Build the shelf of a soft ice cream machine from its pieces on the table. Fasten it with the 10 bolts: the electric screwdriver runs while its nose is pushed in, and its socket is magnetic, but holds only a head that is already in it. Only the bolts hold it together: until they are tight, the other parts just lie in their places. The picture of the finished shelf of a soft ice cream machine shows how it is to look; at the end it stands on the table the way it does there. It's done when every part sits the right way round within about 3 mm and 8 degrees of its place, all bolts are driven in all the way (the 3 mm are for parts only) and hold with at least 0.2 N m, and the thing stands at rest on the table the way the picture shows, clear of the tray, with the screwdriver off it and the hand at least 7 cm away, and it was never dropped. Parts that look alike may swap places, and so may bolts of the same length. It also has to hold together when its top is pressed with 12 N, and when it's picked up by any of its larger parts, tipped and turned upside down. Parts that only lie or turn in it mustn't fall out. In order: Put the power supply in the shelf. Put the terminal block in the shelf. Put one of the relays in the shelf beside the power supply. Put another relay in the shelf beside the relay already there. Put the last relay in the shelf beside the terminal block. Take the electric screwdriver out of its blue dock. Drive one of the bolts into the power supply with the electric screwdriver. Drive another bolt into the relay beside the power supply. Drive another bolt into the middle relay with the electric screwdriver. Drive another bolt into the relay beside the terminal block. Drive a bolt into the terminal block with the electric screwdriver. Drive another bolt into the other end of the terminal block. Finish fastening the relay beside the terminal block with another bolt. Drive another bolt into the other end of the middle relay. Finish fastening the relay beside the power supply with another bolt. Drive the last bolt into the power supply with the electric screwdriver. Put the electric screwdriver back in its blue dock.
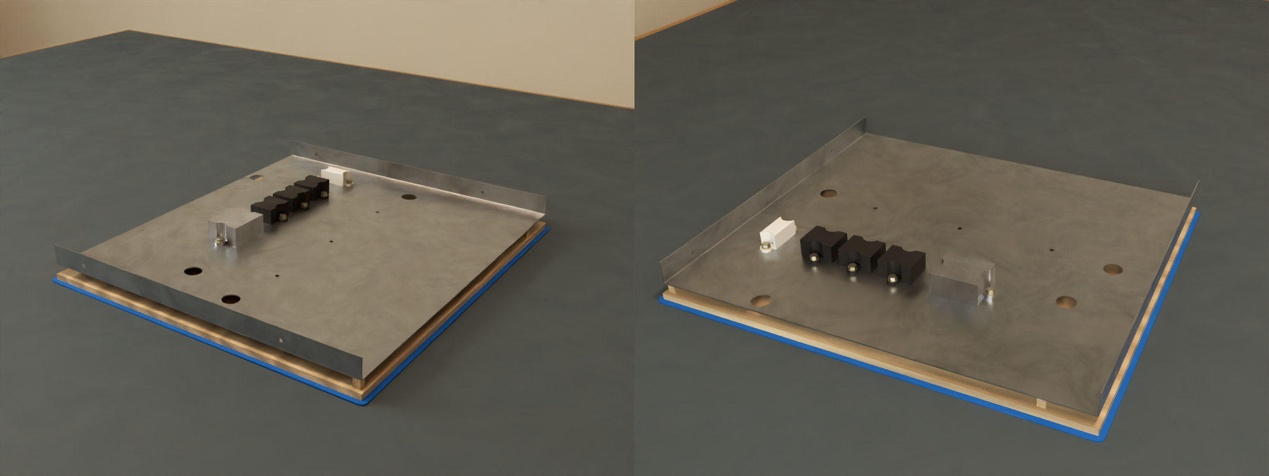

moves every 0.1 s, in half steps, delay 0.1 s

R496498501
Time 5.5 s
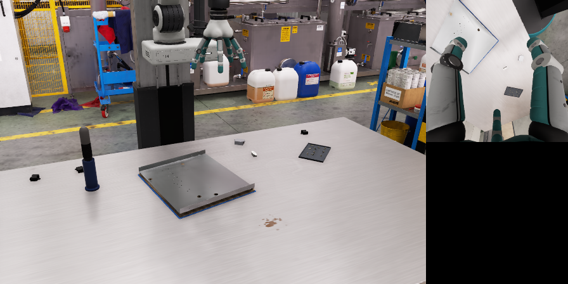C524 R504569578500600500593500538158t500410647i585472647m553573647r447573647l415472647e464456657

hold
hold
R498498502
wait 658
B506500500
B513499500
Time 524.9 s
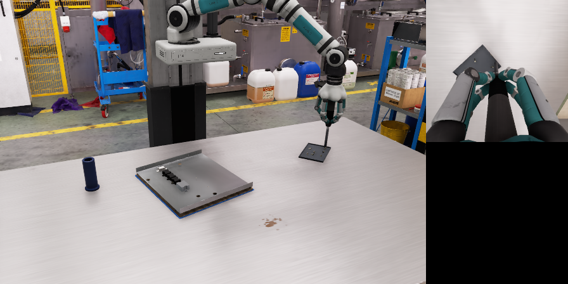C524 R618630603501600504586501449022t500480646i519493646m513514645r492516645l482497645e541513642

R506496501i460515463r522465464
R501492504499504496500l542508463
R496484511495508493500
R487482519487518486500
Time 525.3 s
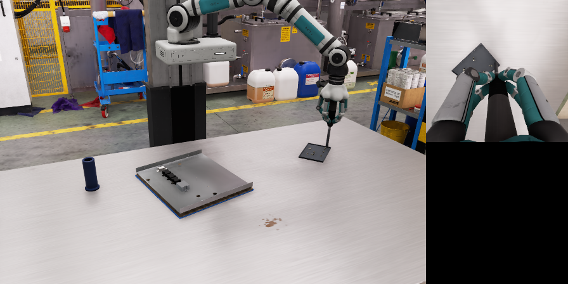C524 R618630603502600503586500448022t500480646i519492646m513514645r492516645l482497645e541513642

R474486525480528479500
R462492529479536473500l541508463
R454498528484536464500
R447504522488532457500
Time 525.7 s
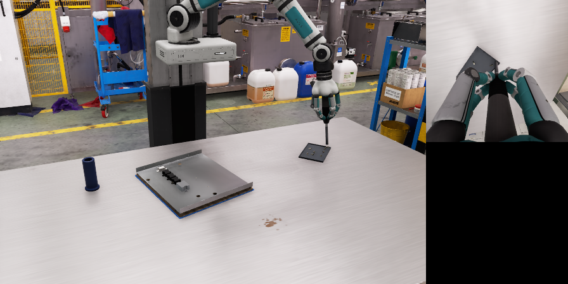C524 R613628608517598487571479433022t500480646i519492646m513514645r492516645l482498645e537498647

R442508516494522454500
R443510512498512454500
R445514508500514453500
R448520507508520452500
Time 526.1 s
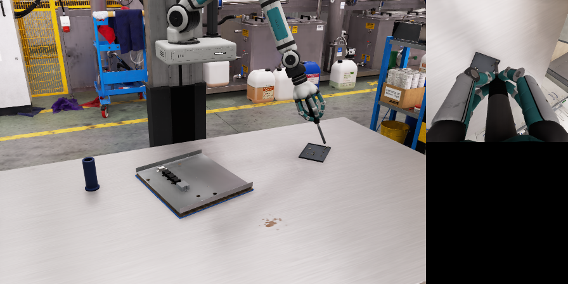C524 R601631611549585478546454424022t500480646i519492646m513514645r492516645l482498645e529488647

R453520500518526452500
R459520497528528454500
R463520496535530455500
R465522496537528455500
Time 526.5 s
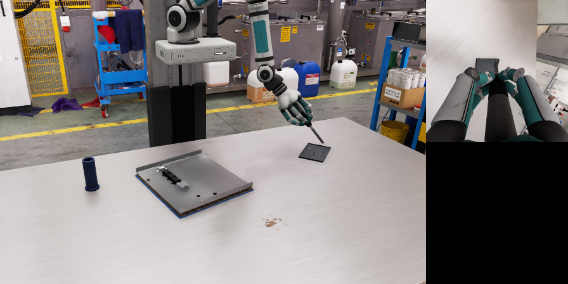C524 R594635611568570479517457411022t500480646i519492646m513514645r492516645l482498645e529492641

R464524494539526457500
R468528491541524458500
R472530493543522458500l542507463
R475532494541520458500
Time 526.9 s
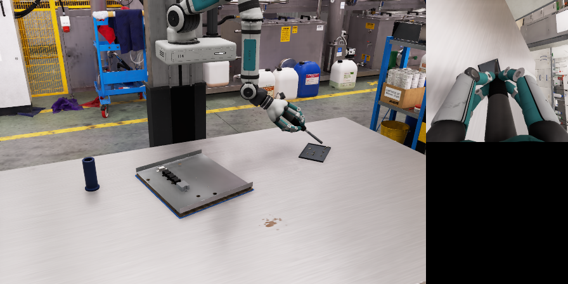C524 R588640609584552482489485402022t500480646i519492646m513514645r492516645l482498645e528504629

R477530496535516465500
R481526497526510473500
R489514498516504485500
hold
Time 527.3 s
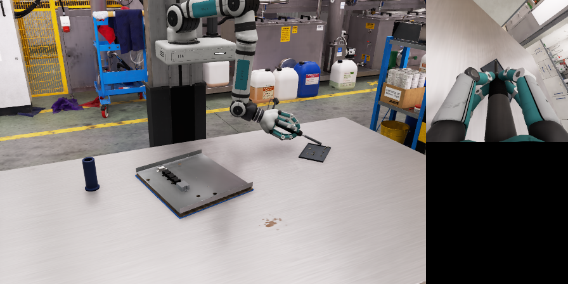C524 R584647608592535484478513403022t500480646i519492646m513514645r492516645l482498645e526523618

hold
hold
Rm473468464
hold
hold
hold
hold
Rr521464464
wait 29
Rt499532477
Rt499532477
hold
hold
hold
hold
hold
hold
hold
hold
hold
hold
hold
hold
Rt499532477
Rt499532477
Rt499532477
R500500502510504498500t499532477
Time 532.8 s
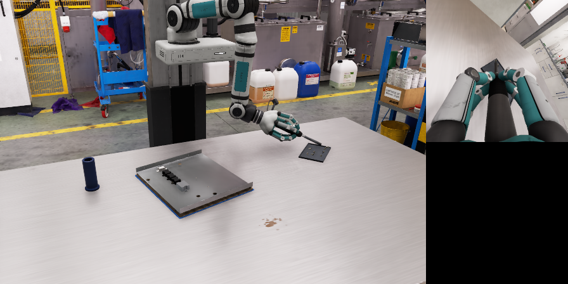C524 R584647608592535484478513403022t500480646i519492646m513514645r492516645l482497645e526523618

R506502501520510497500t499532477l542507462
R511506502526512495500t499532477m474467464
R511510504528512495500t499532477
R511508502520508497500t499532477
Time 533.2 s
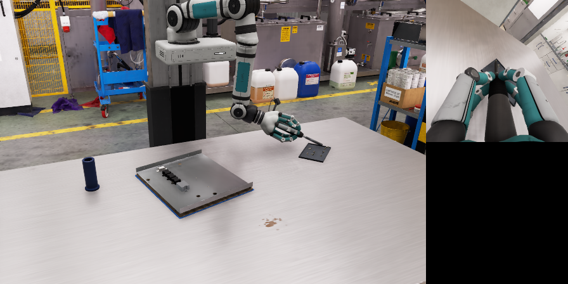C524 R586648609592535483473527408022t500480646i519492646m513514645r492516645l482497645e528525620

R511502502508504499500t499532477
R510498500t499532477
R508498499t499532477
R508500499t499532477
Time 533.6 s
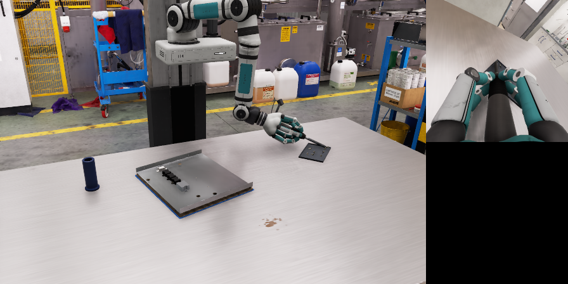C524 R589649608592535482470533411022t500480646i519492646m513514645r492516645l482498645e530526621

R506500499t499532477
R504500499498498502500t499532477
R504500499492496503500t499532477
R502498500479488506500t499532477m473468464
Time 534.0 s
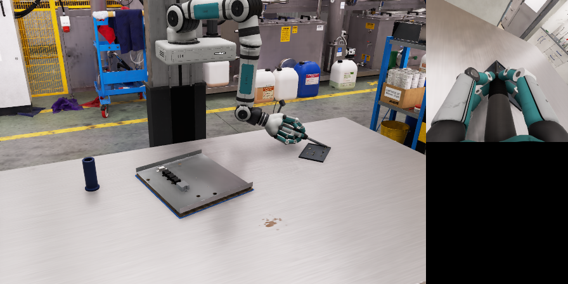C524 R590649608592534482470532410022t500480646i519492646m513514645r492516645l483498645e530526621

R500498502465482508500t499532477
R500498502467484508500t499532477l542506463
R498498502481490505500t499532477
R498498502502498502500t499532477
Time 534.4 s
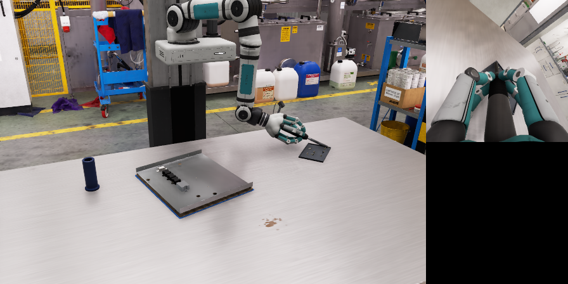C524 R591649608592534483478511403022t500480646i519492646m513514645r492516645l483498645e530526621

R496496501520506498500t499532477
R492490501522506498500t499532477
R486486502t499532476
R476484504t499532476
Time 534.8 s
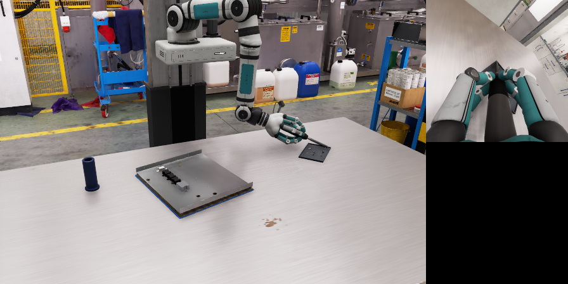C524 R590649608592535483475520405022t500480646i519492646m513514645r492516645l482498645e530525621

R468484506t499532476l542506462
R468484506
R474488505
R485492505
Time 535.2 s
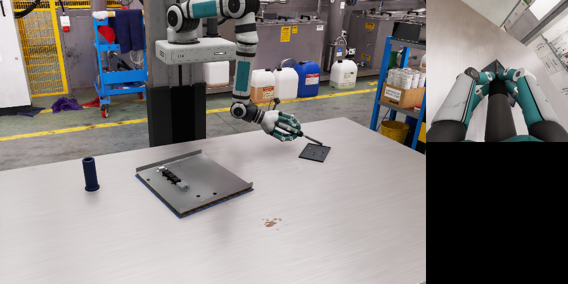C524 R584646609592535484475521405022t500480646i519492646m513514645r492516645l482497645e526522618

hold
hold
hold
R496498501
hold
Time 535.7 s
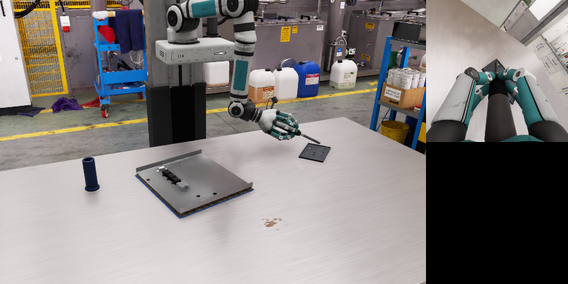C524 R583646609592535484475521405022t500480646i519492646m513514645r492516645l482497645e526522618

hold
R498496500500502500500
hold
Rt499532476
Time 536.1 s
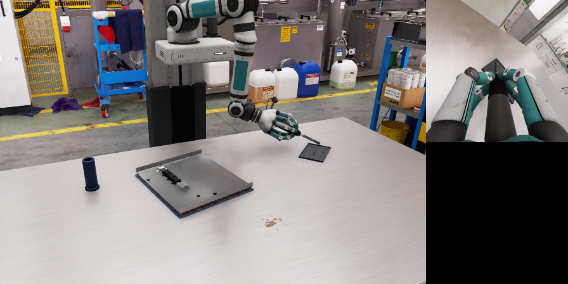C524 R583646609592535483475521406022t500480646i519492646m513514645r492516645l482497645e526522618

Rt499532476
Rt499532476
Rt499532476
Rt499532476
Rt499532476
Rt499532476
Rt499532476
Rt499532476
Rt499532476
Rt499532476
Rt499532476
Rt499532476
Rt499532476
Rt499532476
Rt499532476
Rt499532476
Rt499532476
Rt499532476
Rt499532476r520464464
Rt499532476
Rt499532476
Rt499532476
Rt499532476
Rt499532476
Rt499532476
Rt499532476
Rt499532476
Rt499532476
Rt499532476
Rt499532476
Rt499532476
Rt499532476
Rt499532476
Rt499532476
Rt499532476
Rt499532476
Rt499532476
Rt499532476
Rt499532476
Rt499532476
Rt499532476
Rt499532476
Rt499532476
Rt499532476
R500498502502500500500t499532476
R506502501508502499500t499532476
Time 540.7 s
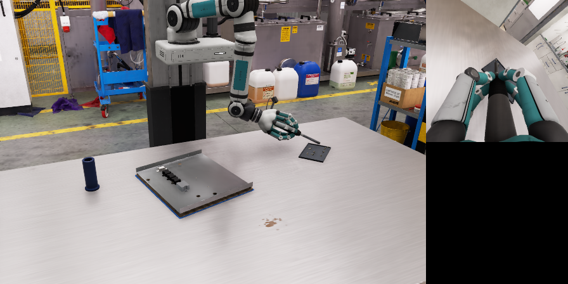C524 R583646609592535483475521406022t500480646i519492646m513514645r492516645l482497645e526522618

R512506500512506498500t499532476
R518510497518508497500t499532476
R518510497520510497500t499532476
R514510498514508498500t499532476
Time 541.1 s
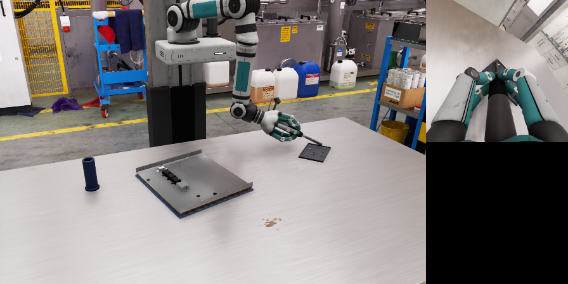C524 R586647609592535483472530409022t500480646i519492646m513514645r492516645l482497645e528523620

R511508502508504499500t499532476r521465464
R509502503t499532476
R508500501t499532476i459516462
R510500498t499532476
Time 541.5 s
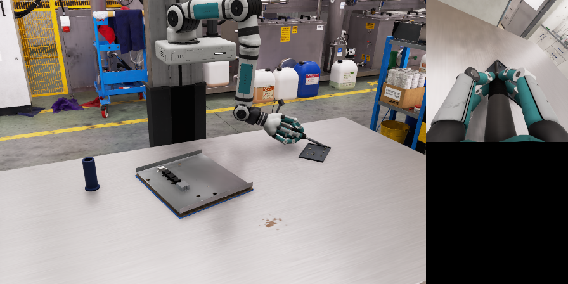C524 R589649608592535482469537412022t500480646i519492646m513514645r492516645l483497645e530526621

R508500499494496503500t499532476
R504500499483490505500t499532476r520464464
R500498500469484508500t499532476
R500498500459480509500t499532476
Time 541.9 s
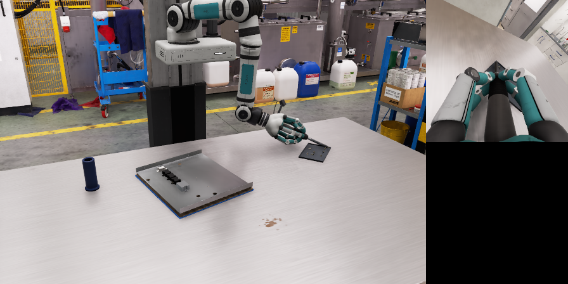C524 R591650608592534482471531409022t500481646i519492646m513514645r492516645l483497645e530526621

R502498502453478510500t499532476
R502498502451478511500t499532476
R502498502451478511500t499532476
R500498502451476511500i459515462
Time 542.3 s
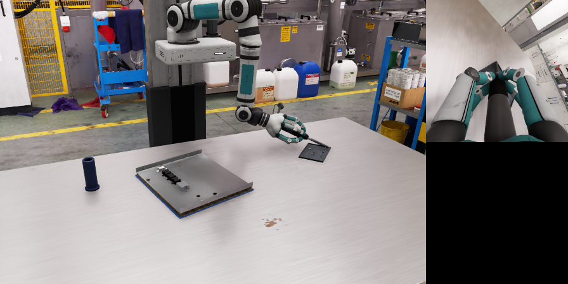C524 R591649607593534483483498401022t500481646i519492646m513514645r492516645l483497645e530526621

R500498500451476511500
R498498502453476510500t499532477
R498498502453478510500
R500498502455478510500t499532477
